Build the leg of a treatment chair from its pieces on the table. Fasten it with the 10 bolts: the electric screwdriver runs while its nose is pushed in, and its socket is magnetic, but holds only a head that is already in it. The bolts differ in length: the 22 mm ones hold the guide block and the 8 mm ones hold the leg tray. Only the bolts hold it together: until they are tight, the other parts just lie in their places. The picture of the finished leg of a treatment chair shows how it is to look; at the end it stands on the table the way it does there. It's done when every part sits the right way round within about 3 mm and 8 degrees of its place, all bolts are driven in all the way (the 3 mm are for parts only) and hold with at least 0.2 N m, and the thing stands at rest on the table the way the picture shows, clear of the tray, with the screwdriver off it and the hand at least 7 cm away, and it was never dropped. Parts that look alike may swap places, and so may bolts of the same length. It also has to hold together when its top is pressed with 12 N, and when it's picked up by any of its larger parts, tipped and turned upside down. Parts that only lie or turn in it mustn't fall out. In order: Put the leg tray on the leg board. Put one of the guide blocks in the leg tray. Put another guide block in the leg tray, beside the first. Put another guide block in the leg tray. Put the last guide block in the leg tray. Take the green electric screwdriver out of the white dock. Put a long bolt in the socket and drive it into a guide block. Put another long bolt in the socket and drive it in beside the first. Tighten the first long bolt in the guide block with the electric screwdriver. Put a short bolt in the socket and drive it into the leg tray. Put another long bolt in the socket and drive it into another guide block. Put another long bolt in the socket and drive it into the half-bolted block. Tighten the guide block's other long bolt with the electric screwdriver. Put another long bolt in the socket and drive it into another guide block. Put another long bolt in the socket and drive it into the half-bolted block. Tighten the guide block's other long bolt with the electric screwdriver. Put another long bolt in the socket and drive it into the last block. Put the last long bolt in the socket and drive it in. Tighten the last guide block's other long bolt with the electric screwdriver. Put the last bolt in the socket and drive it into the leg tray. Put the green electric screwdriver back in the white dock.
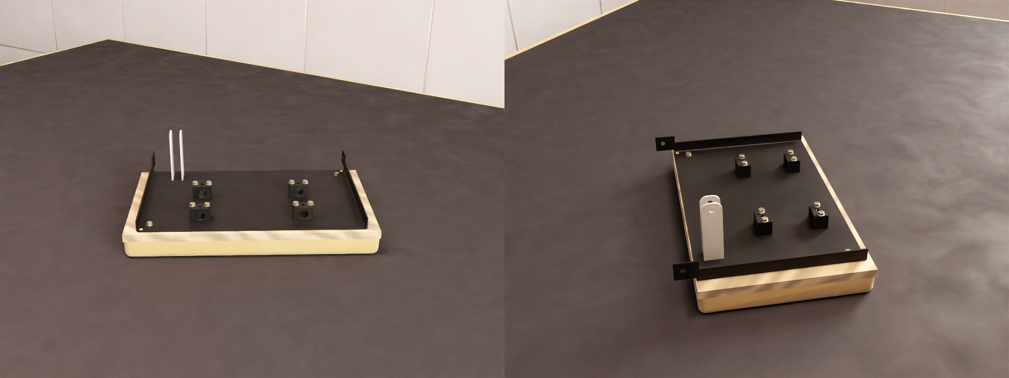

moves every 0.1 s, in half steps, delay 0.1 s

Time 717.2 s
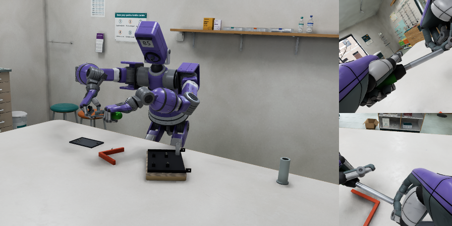C513 R418601634547587487432526432000t516541605i519553608m507545563r490543556e381561727 L435603607463591483580540544000t565404579i521470572m505472560r489475555e527586671

R512494490
R513492492
Rt506513492
R509494494
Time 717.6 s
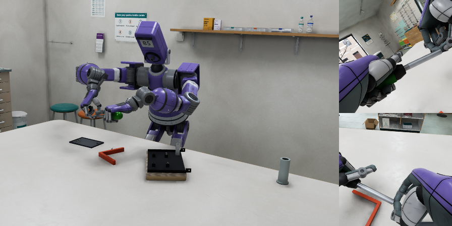C513 R419600633547587487432526432000t516541605i519553608m507545563r490543556e382561726 L435603607463591484580540544000t565404579i521470572m505472560r489475555e527586671

hold
R504496499
R499498504
R495500507
R493500505
